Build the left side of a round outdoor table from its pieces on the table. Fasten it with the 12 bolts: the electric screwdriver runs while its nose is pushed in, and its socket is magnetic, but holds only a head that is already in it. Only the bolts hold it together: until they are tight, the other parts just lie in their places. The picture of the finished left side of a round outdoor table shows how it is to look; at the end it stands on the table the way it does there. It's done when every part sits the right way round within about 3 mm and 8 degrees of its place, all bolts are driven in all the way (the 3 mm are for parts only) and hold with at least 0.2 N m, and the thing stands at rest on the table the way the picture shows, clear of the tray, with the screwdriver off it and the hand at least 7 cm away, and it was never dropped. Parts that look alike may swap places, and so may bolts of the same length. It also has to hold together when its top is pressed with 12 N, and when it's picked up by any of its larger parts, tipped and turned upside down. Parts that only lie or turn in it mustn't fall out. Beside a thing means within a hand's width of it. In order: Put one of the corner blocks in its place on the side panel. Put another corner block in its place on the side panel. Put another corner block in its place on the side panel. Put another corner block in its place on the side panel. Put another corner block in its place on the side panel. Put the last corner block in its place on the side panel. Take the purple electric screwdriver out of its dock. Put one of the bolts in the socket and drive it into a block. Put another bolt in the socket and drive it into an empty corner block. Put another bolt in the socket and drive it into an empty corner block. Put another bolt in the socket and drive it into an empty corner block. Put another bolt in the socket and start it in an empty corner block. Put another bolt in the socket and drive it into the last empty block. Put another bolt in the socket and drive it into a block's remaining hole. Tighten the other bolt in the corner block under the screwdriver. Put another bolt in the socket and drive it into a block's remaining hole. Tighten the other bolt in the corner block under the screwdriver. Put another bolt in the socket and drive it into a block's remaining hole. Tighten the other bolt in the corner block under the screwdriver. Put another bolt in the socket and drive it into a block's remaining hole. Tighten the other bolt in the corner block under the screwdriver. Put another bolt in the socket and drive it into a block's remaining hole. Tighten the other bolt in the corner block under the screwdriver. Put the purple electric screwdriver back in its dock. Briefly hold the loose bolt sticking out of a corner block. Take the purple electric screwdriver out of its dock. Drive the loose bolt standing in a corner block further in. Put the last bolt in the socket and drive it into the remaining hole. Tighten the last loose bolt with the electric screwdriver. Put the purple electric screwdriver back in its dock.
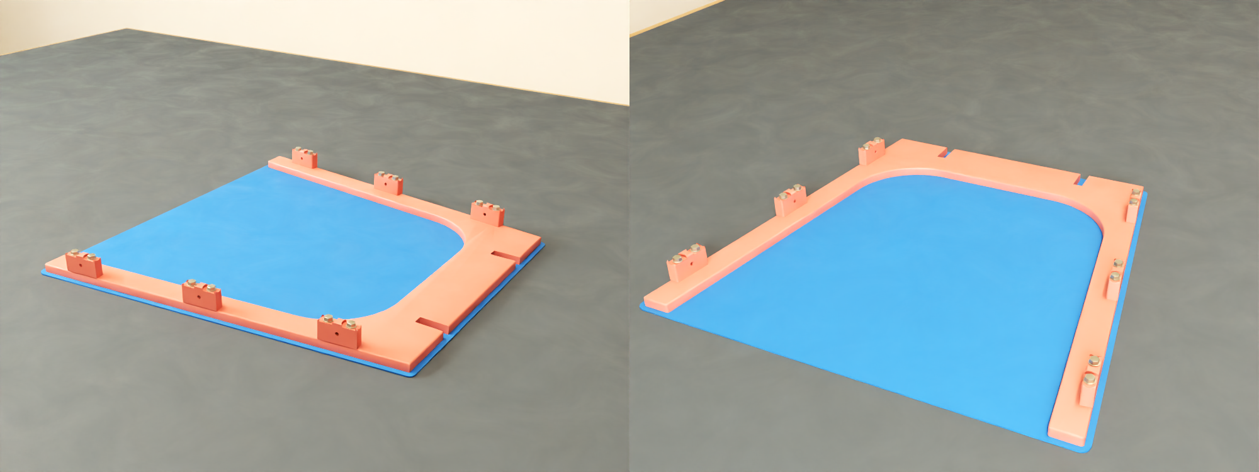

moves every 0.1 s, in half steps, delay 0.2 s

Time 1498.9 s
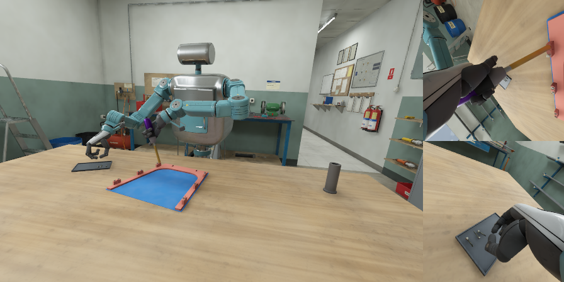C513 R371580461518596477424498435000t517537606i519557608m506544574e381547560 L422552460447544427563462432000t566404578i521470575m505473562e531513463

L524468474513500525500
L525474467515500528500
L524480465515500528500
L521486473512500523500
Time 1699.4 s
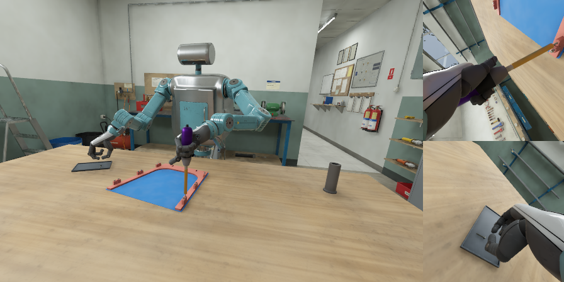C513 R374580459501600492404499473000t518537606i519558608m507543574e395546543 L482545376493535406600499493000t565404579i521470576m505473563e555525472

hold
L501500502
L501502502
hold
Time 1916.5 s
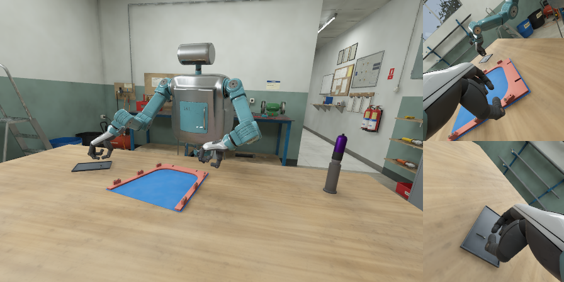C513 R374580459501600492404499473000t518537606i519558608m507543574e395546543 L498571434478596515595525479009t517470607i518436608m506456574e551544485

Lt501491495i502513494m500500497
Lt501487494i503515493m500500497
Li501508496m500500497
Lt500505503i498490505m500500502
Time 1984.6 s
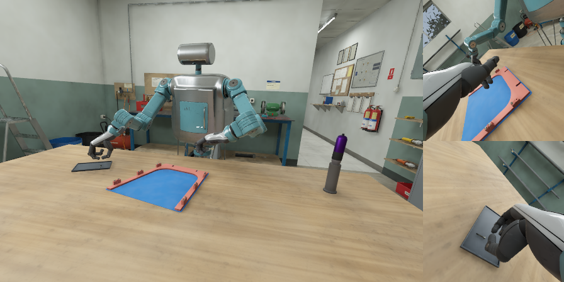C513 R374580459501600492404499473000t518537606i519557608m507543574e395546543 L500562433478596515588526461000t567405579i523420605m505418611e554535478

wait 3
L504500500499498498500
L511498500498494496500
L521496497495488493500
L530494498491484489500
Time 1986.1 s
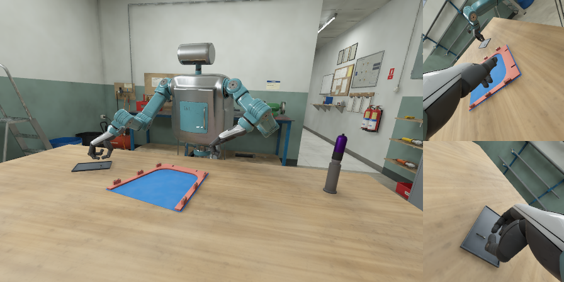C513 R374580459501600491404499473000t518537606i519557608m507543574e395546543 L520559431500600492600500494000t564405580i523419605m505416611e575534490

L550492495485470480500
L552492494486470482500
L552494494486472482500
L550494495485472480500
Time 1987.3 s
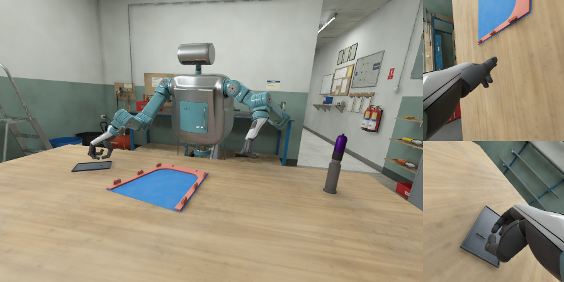C513 R374580459501600491404499473000t518537606i519557608m507543574e395546543 L555554426551583479573471562000t564405580i523419605m505416611e591527503

L550496493486472482500
L551496493485470480500
L551496493485470480500
L551496493485470480500
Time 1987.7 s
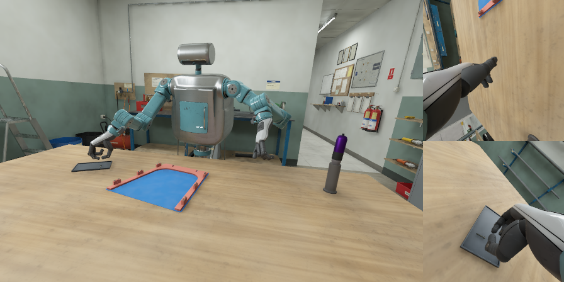C513 R374580459501600491404499473000t518537606i519557608m507543574e395546543 L567553424566574483554470579000t564405580i523419605m505416611e592527504

L553496492487470480500
L553494492487470480500
L552494490486470482500
L552496490486472482500
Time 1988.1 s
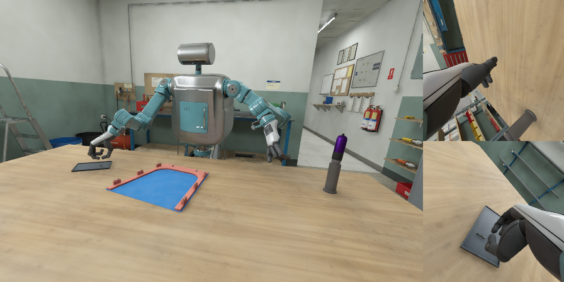C513 R374580459501600491404499473000t518537606i519557608m507543574e395546543 L579552423578562493530473591000t564405580i523419605m505416611e592527503

L552496488485472480500
L553494485485470480500
L553496487485470480500
L554498489487472480500
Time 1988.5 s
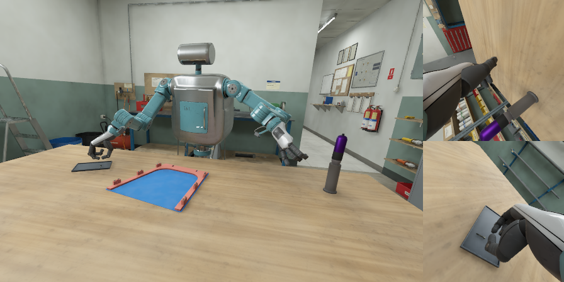C513 R374580459501600491404499473000t518537606i519557608m507543574e395546543 L591550421586550505505481598000t564405580i523419605m505416611e590527501

L554496489487472482500
L552494490486470482500
L549496492486472482500
L544498491488478483500
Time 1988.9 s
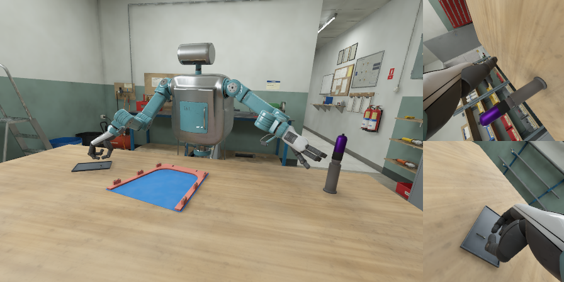C513 R374580459501600492404499473000t518537606i519557608m507543574e395546543 L603549419590539520481492598000t564405580i523419605m505416611e586529497

L534498494492484488500
L523498497494488492500
L513498499496494495500
hold
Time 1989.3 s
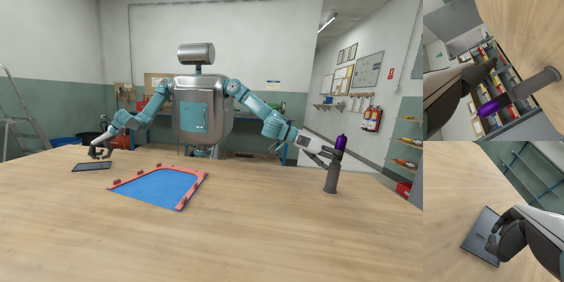C513 R374580459501600492404499473000t518537606i519557608m507543574e395546543 L611548418589532532465502594000t564405580i523419605m505416611e583530493

L500500500500500500500
L500500500
hold
hold
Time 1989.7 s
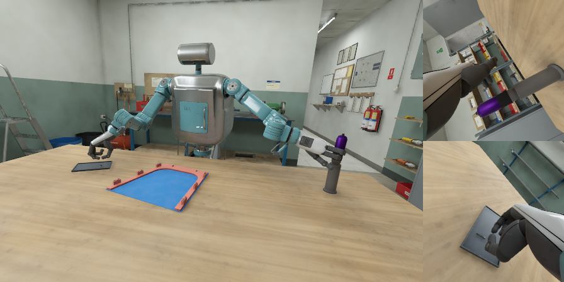C513 R374580459501600492404499473000t518537606i519557608m507543574e395546543 L612548418589531533464504593000t564405580i523419605m505416611e582530493

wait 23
L505500502501500502500
L515500504500500504500
L526498508501500506500
L535498511501500506500
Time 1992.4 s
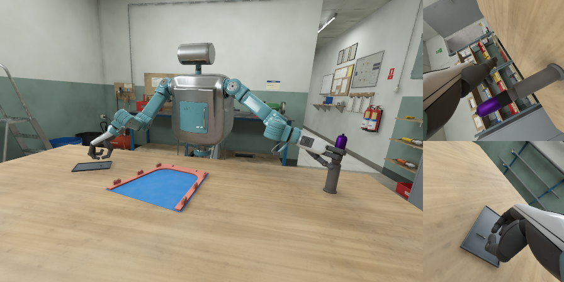C513 R374580459501600492404499473000t518537606i519557608m507543574e395546543 L614548418589532533464503593000t564405580i523419605m505416611e583529494

L540500515501500506500
L540502517
L538504516
L531506517
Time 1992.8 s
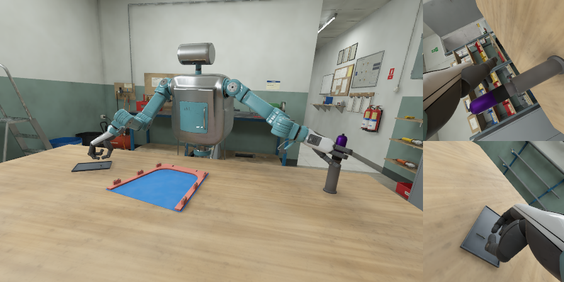C513 R374580459501600491404499473000t518537606i519557608m507543574e395546543 L622548421587536533464501593000t564405580i523419605m505416611e589526498

L525508517502500499500
L522506519504502500500
L514504518504502500500
L509504516
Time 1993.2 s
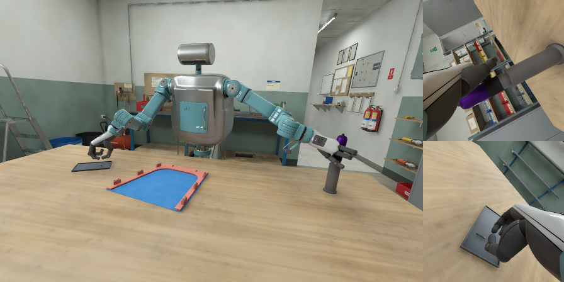C513 R374580459501600491404499473000t518537606i519557608m507543574e395546543 L628549425587535534464500593000t564405580i523419605m505416611e592525502

L505502511502500499500
L503500507
L502500504503500501500
hold
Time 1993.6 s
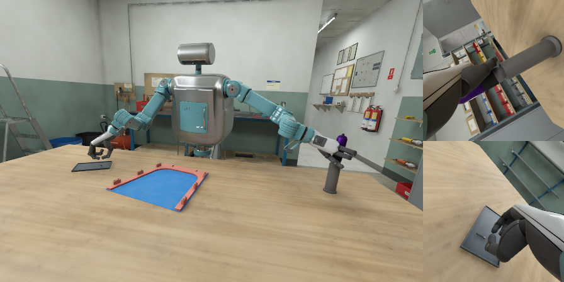C513 R374580459501600492404499473000t518537606i519557608m507543574e395546543 L629549428588534534465499594000t564405580i523419605m505416611e594524504

hold
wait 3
L499500503
L499498507502502499500
L497498508
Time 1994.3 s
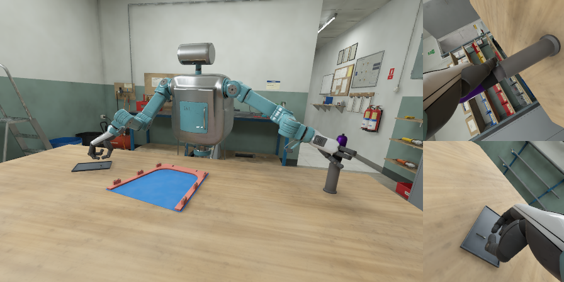C513 R374580459501600492404499473000t518537606i519557608m507543574e395546543 L629550428588534534465498594000t564405580i523419605m505416611e594524504

L497498508504500498500
L497498508
L500500500500500500500t501500500
hold
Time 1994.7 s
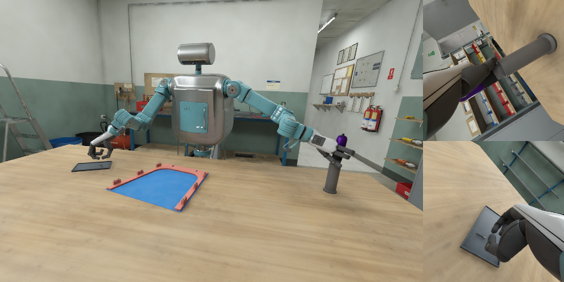C513 R374580459501600492404499473000t518537606i519557608m507543574e395546543 L628549429588533534465496594000t564404579i523419605m505416611e595523505

hold
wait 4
Lt499500501
Lt499500500i500513493m500514492
hold
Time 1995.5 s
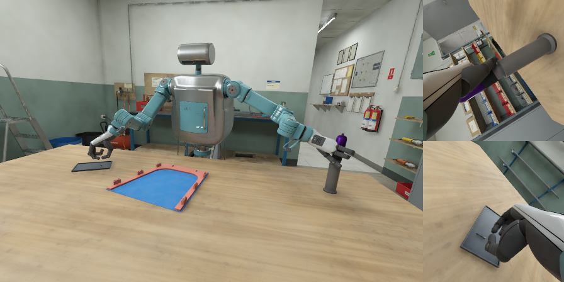C513 R374580459501600492404499473000t518537606i519557608m507543574e395546543 L628549429588533534466496594000t565404580i523419605m505416611e595523505

Li500501500m500514492
L501500502i500494504m500512490
Lm500510490
Lm501509489
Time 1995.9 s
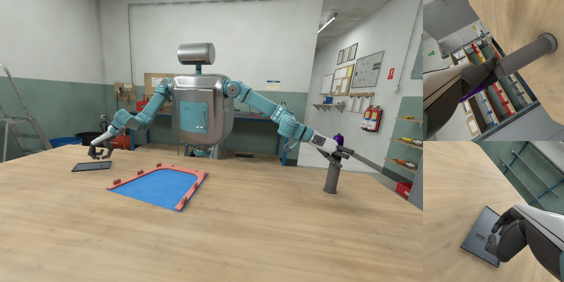C513 R374580459501600492404499473000t518537606i519557608m507543574e395546543 L629549429588533534465496594000t564404579i523425603m504434600e595523505

L500500500i500503498m501505492
Li500506496m500501498
Li500507496m499502497
Li500507496m499503496
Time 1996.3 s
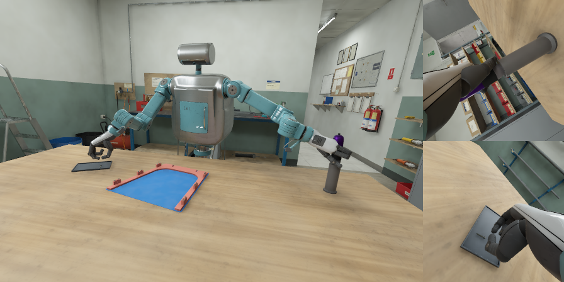C513 R374580459501600492404499473000t518537606i519557608m507543574e395546543 L629549429588533534465496594000t564404579i523425602m506441591e595523505

Lt498499500i500507495
Lt497499500i500507495m501504494
L497498499i499507495
L501498497502502504500t501501501m500503495
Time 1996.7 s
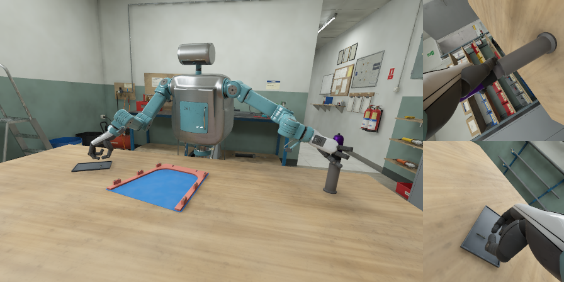C513 R374580459501600492404499473000t518537606i519557608m507543574e395546543 L629549429588533534465496594000t563404579i523433597m505444589e595523505

L503500497502504505500i500505496m500503495
L505500496502504505500i500505496
L505500498502502505500i500505496m500503495
L505500498502502505500
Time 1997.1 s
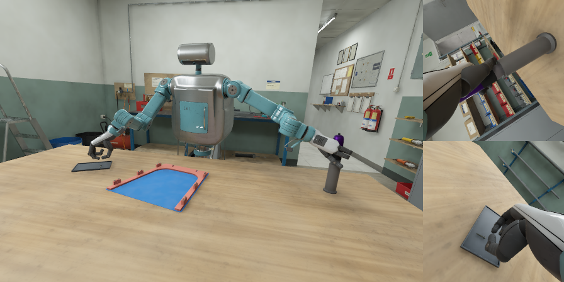C513 R374580459501600492404499473000t518537606i519557608m507543574e395546543 L630550429587535534466493594000t564404579i522437596m505447587e595523505

L507500497503502507500i500504496m500502495
L509500496503502507500i500504496m500502495
L507500497502502505500i500504496m500502495
Li500504496m500502495
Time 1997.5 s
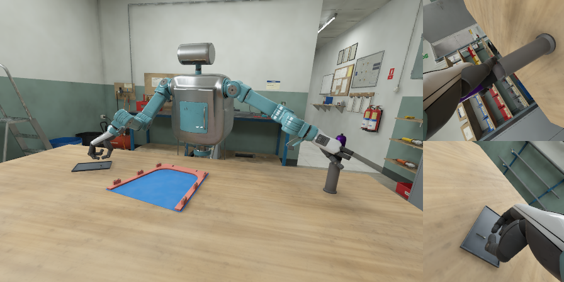C513 R374580459501600492404499473000t518537606i519557608m507543574e395546543 L631550428586538534468490594000t565404579i522441594m505450585e595522505

Li500504496m500502495
Li500504496m500502494
Li500504495
Li500504495m500502494
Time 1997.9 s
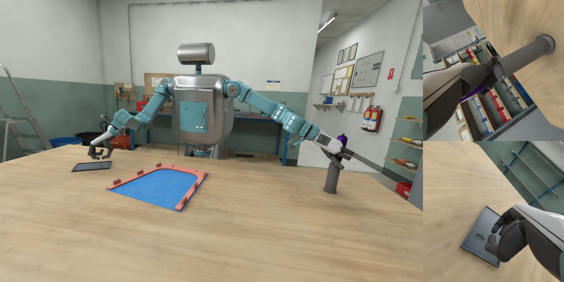C513 R374580459501600492404499473000t518537606i519557608m507543574e395546543 L631550427586539533468489594000t565404579i522444593m505453584e595522505

Li500504495
Li500504495m500502494
L503500501i500504495m500501494
L502504499m500501494
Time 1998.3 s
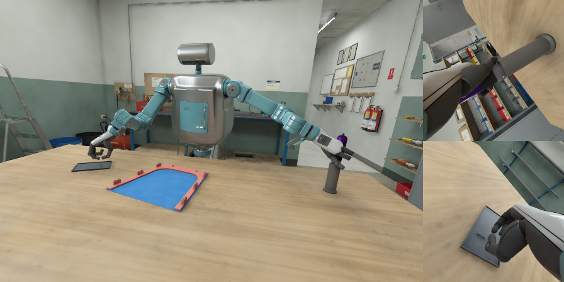C513 R374580459501600492404499473000t518537606i519557608m507543574e395546543 L632550427586539533468489594000t564404579i522446592m505455582e595522505

L502508499i500504495m500501494
L503510501498500501500m500501494
L503512501i500504495m500501493
L504512500501500502500
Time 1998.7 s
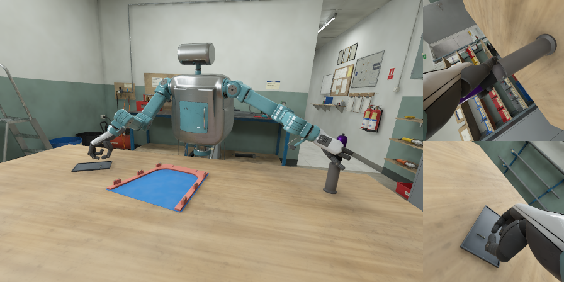C513 R374580459501600491404499473000t518537606i519557608m507543574e395546543 L632551427586540533468490594000t564404579i522449591m505457581e595522505

L504514500501500502500i500503495m500501493
Li500503494
L504514500500498500500i500503494
Lm500500493
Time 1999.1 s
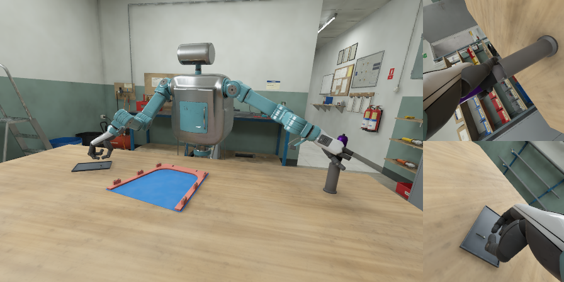C513 R374580460501600491404499473000t518537606i519557608m507543574e395546543 L632551427585541532469491595000t565404579i522451590m505459579e595522505

L504516500503498501500i500503494m500500493
Li500503494
L506514499501498502500i500503494m500500493
L506514499501496502500i500503494
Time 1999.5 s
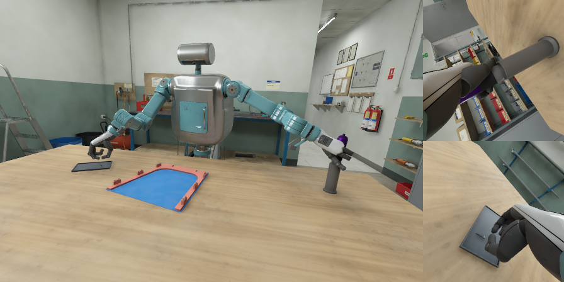C513 R374580460501600491404499473000t518537606i519557608m507543574e395546543 L632551426585542531469492595000t565405580i522453590m505460579e595523505

L506516499m500500493
L504516500503496503500i500503494m500500492
L504514500502496504500
Li500503493
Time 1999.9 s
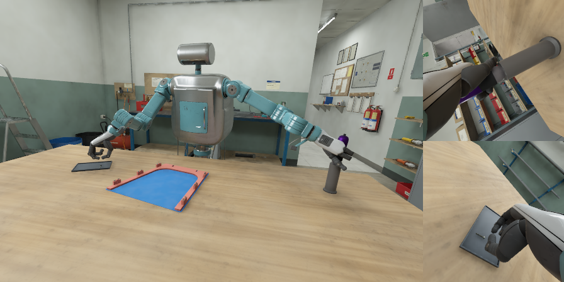C513 R374580460501600491404499473000t518537606i519557608m507543574e395546543 L633551426585543531469493595000t565405580i521454589m505461578e595523505

L505514502
Li500503493m500499492
hold
Lm500499492
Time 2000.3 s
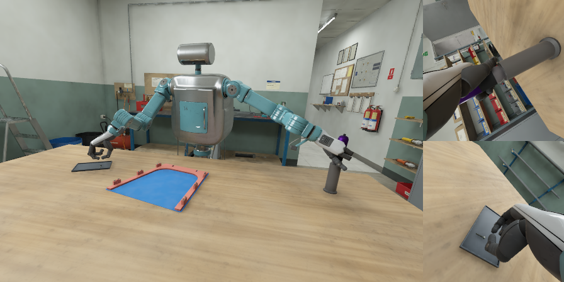C513 R374580460501600491404499473000t518537606i519557608m507543574e395546543 L633552426584544531469493595000t564404580i521456588m505463576e595523505

Li500502493m500499492
Le474546501
Li500502493m500499492
L503512503i500502493
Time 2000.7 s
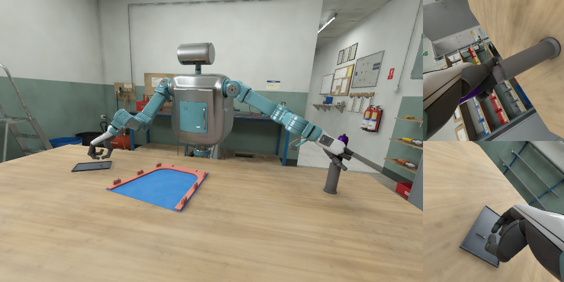C513 R374580459501600491404499473000t518537606i519557608m507543574e395546543 L633552426584544531469493595000t564404580i521457587m505464575e593526505

L503506503m500499492
L503498503i500502493
L505488502
L503472503i500502493m500499492
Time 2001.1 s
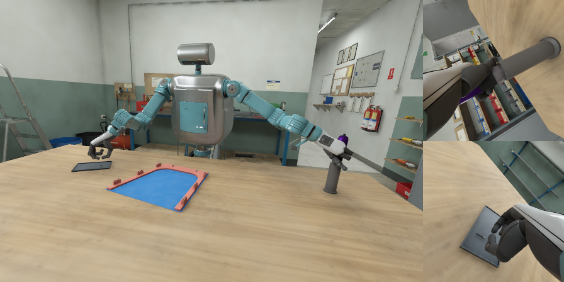C513 R374580459501600492404499473000t518537606i519557608m507543574e395546543 L633552426584544532468492595000t564404579i521458586m505465575e592528505

L502452504i500502493
L501440502m500498492
L500432500i500502493m500498492
L498426501m500498492
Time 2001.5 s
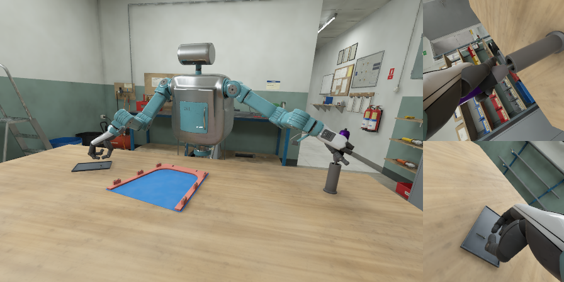C513 R374580459501600491404499473000t518537606i519557608m507543574e395546542 L634543426584543533468492594000t564404579i521460585m505466573e594525505

L498420501i500502493
L498424501m500498492
L497432499
L499446498i500502493m499498492
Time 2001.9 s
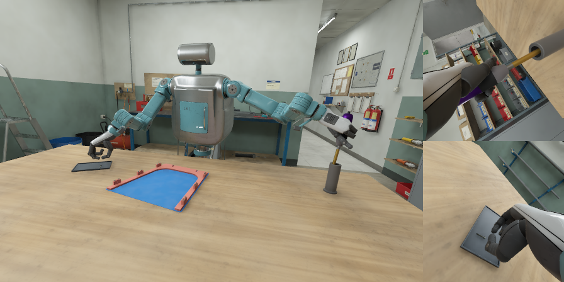C513 R374580459501600492404499473000t518537606i519557608m507543574e395546543 L633527426584543533468492594000t564404579i521461584m506467572e595519503

L499462498m499498492
L499478498i500502493m499498492
L498492501i500502493m500498491
Li500501492
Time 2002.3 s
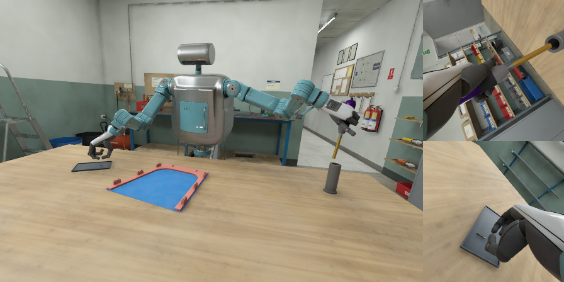C513 R374580459501600492404499473000t518537606i519557608m507543574e395546543 L633519426584543533468492594000t564404579i521462583m505468571e596515501

Li500501492
L500498500i500501492m499497492
Lm499497492
hold
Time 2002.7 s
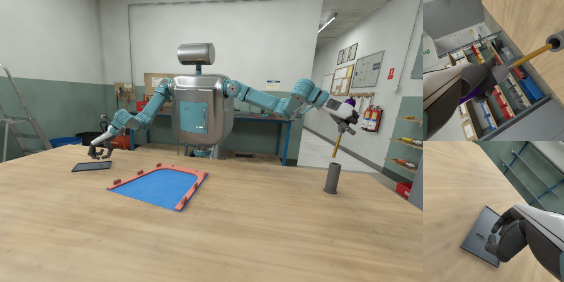C513 R374580459501600492404499473000t518537606i519557608m507543574e395546543 L633519426584543533467492594000t564404579i521463582m506469569e596515501

Li500501492m500497492
hold
Lm500497492
Lm500497492
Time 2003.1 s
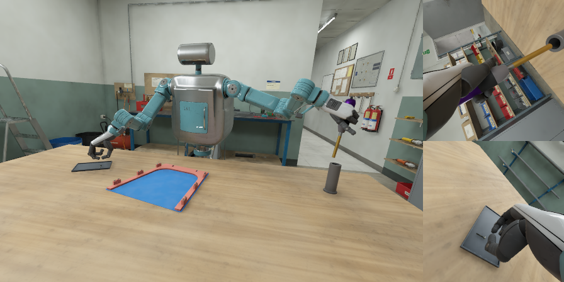C513 R374580459501600492404499473000t518537606i519557608m507543574e395546543 L633519426584543533467492594000t563404579i521464582m506469569e596515501

Li500501492
Lm499497492
hold
Lm499497491
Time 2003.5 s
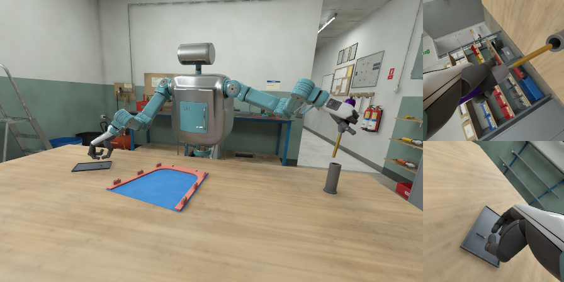C513 R374580459501600492404499473000t518537606i519557608m507543574e395546543 L633519426584543533467492594000t563403579i521465581m506469568e596515501

hold
hold
Li500501492
hold
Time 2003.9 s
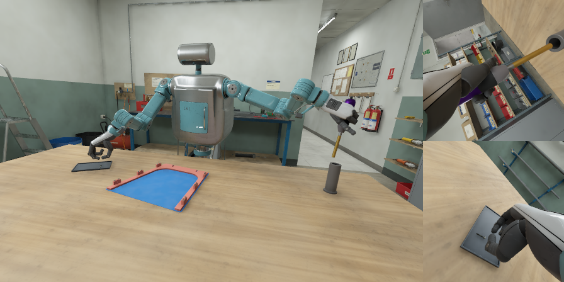C513 R374580459501600492404499473000t518537606i519557608m507543574e395546543 L633519426584543533467492594000t564404579i521465581m506470567e596515501

hold
hold
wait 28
R500492500
R500478500
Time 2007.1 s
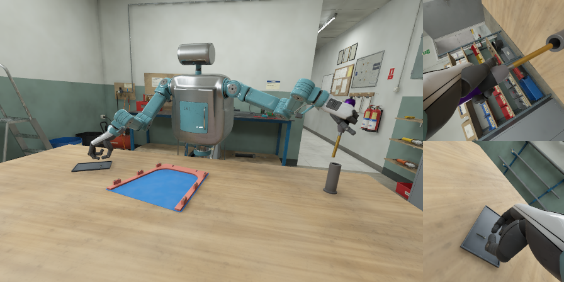C513 R374580459501600492404499473000t518537606i519557608m507543574e395546543 L633519426584543533467492594000t564404579i521465580m506470567e596515501

R500458500
R500440500
R500438500
R500452500
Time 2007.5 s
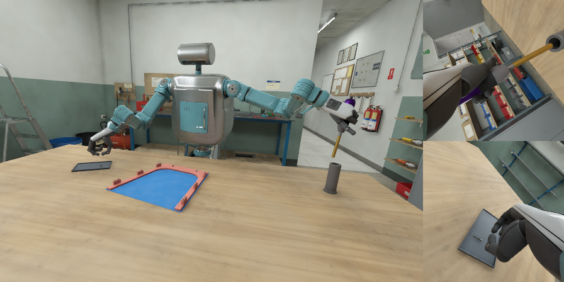C513 R374572459501600491404499473000t518537606i519557608m507543574e394544541 L633519426584543533467492594000t564404579i521465580m506470567e596515501

R500472500
hold
hold
hold
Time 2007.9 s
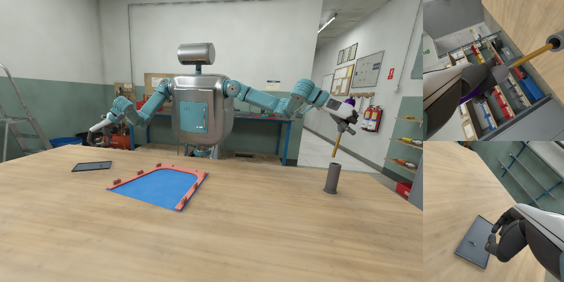C513 R374565459501600491404499473000t518537606i519557608m507543574e393542539 L633519426584543533467492594000t564404579i521465580m506470567e596515501

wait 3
B499504505
B498515518
L504500500499500503500 B495530535
L508504499 B492543550
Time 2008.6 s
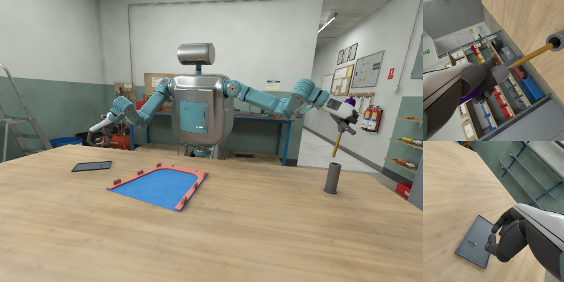C513 R376565458502600491404499472000t518537606i519557608m507543574e397542536 L636518428584543534466492594000t564404579i521465580m506470567e601515502

B490550558
B490549558
B492542551
B495531537
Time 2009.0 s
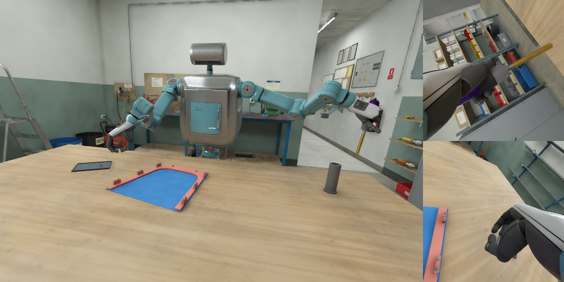C513 R417565437503600492410499457000t518537606i519557608m507543574e426542517 L678519449577544546452492587000t564404579i521465580m506470567e633515519

B497516519
hold
hold
hold
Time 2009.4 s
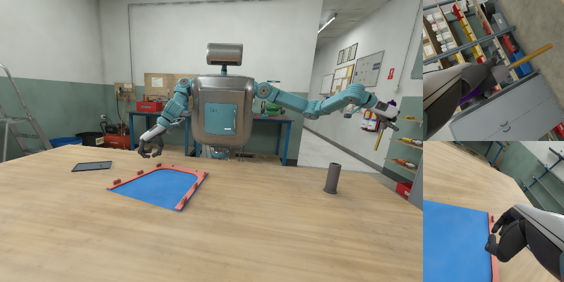C513 R443565429503600492414499449000t518537606i519557608m507543574e440542511 L702519465572544553444492582000t564404579i521465580m506470567e646515527

hold
hold
hold
hold
